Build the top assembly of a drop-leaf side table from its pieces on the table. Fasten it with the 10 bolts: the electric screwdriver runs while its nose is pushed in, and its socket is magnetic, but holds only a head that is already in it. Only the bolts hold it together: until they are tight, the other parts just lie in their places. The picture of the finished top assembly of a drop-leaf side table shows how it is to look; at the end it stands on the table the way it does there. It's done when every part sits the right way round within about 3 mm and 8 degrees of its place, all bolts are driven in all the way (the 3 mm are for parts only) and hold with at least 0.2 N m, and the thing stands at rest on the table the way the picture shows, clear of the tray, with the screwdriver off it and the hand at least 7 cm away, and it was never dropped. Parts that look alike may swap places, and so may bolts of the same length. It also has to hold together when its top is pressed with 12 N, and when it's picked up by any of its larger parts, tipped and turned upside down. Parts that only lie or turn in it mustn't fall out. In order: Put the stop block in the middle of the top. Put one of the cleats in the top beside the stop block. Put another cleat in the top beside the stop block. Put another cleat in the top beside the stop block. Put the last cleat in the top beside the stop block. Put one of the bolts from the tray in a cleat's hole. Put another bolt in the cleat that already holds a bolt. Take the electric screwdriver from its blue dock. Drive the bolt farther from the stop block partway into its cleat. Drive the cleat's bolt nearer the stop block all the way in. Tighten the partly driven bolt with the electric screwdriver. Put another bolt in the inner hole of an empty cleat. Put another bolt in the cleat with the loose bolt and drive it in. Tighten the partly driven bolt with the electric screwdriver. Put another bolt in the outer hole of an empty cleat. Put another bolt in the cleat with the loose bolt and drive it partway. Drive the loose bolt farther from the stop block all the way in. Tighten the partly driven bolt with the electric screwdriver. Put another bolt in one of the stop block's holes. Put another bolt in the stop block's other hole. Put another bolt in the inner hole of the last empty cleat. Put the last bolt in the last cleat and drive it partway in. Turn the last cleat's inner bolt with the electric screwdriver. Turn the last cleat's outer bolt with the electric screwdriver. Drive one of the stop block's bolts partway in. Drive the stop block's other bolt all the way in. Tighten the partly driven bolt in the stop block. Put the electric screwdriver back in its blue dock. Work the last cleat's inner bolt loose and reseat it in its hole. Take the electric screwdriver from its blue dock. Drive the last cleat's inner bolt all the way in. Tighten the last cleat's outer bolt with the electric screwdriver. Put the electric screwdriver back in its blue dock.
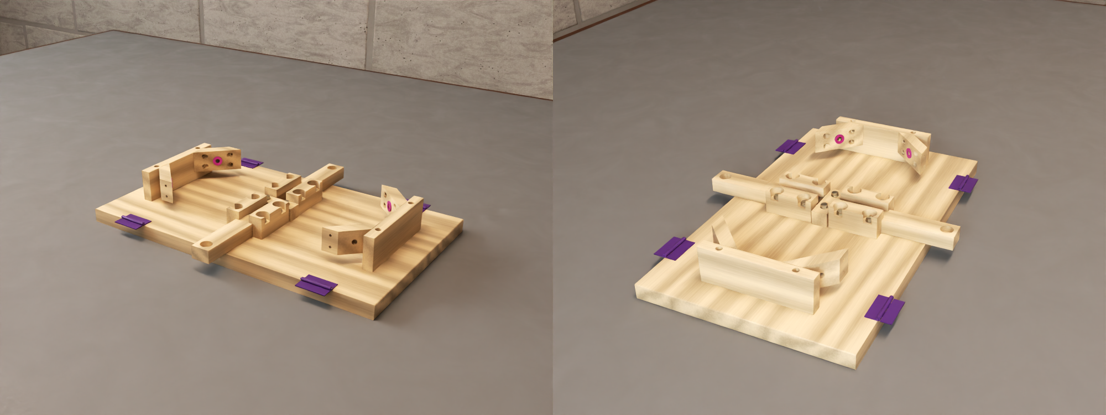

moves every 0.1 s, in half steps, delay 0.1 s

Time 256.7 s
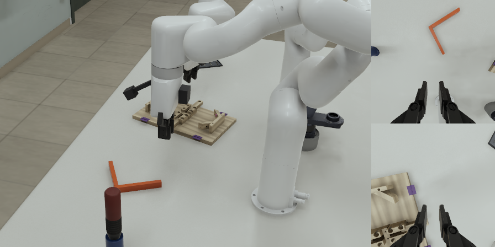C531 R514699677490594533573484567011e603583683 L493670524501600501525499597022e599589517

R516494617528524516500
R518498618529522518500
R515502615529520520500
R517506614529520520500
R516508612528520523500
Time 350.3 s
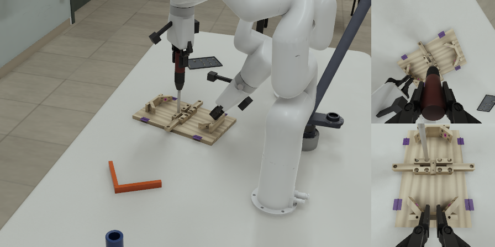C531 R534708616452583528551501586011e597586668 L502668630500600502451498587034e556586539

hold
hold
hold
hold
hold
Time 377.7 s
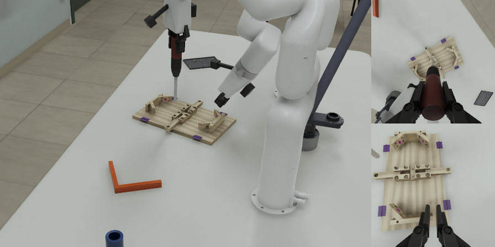C531 R540701636463587533563497578011e613583682 L499650619500600501451499587034e564584533

R523484612503524491500e561508561 L500468414
R518484612504522492500 L496468401
R512486612506522494500 L496470394
R507486615507522496500 L497474392
R506490618510520499500 L496478388
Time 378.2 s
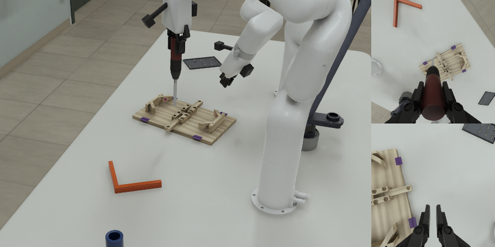C531 R544697662475588541576491565011e630586696 L499643596500600502451498587034e581584525

R501492615511518503500 L495482390
R494494619514518504500e536514501 L496486386
R487496617514516504500 L498492387
R480500615514514506500 L497498392
R476506617516514510500 L496498394
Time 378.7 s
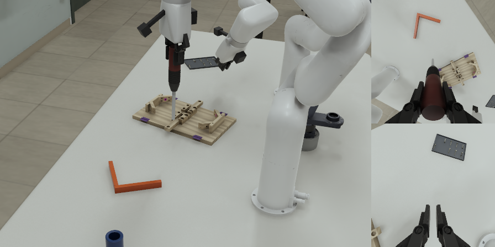C531 R543696692481583552585487551011e638589695 L498640568500600502451499587034e594587519

R473510613516512512500 L498504400
R468512606517510514500e446478469 L498508408
R464516606517510514500 L499512423
R463520602517508515500 L500510448
R457522604518506517500 L499504469
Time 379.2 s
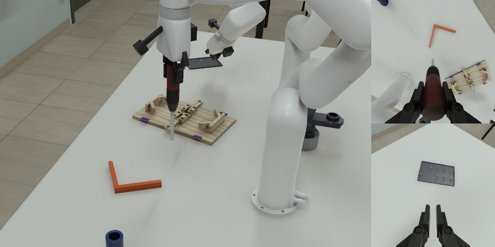C531 R535699724480572566591490539011e623584687 L497643543500600502451499587034e600590517

R455524604518504517500 L500502485
R450526602518504517500 L499498496
R450528593518502517500
R456524579516500516500
R465522563512500513500 L500498500
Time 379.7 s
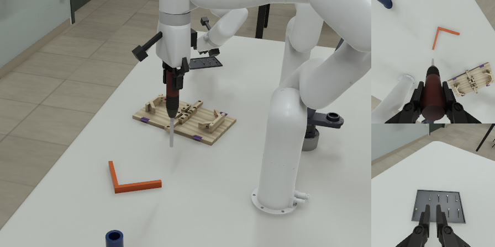C531 R524706748473558577594497535011e595585689 L497643541500600501451499587034e601590517

R477522539507500508500 L500498500
R484526522506500505500
R490526509
R494530502
R498520501
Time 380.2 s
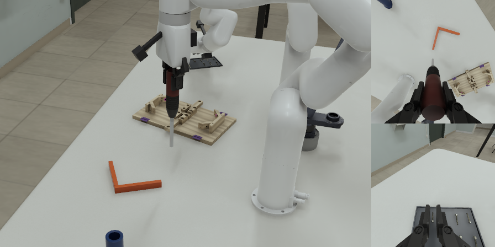C531 R520712754471554579594500534011e583588691 L497643541500600501451499587034e601590517

R500514500
hold
hold
hold
hold
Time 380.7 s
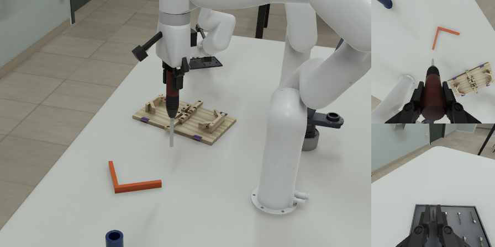C531 R520714754471554579594500534011e581589691 L497643541500600501451499587034e601590517

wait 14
R500502500
R502508499
R502514499
R502518499
R500518500
R502516499
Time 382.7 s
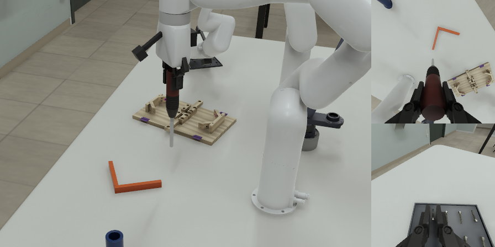C531 R521717754471554579594500534011e577591691 L497643541500600501451499587034e601590517

R500510500
hold
hold
R498502501500500500494
R498502501500500500494
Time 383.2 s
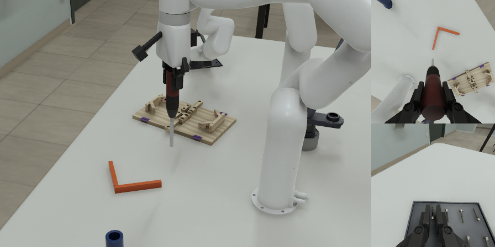C531 R520718754471554579594500534010e576591692 L497643541500600501451499587034e601590517

R500502500500500500494
R502502499498500501493
hold
hold
hold
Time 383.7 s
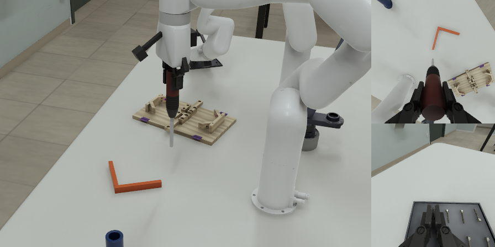C531 R520718754471554579594501534006e576591692 L497643541500600501451499587034e601590517

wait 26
R500500500
R499494498
R499486498
R500468500
R502458499499500498500
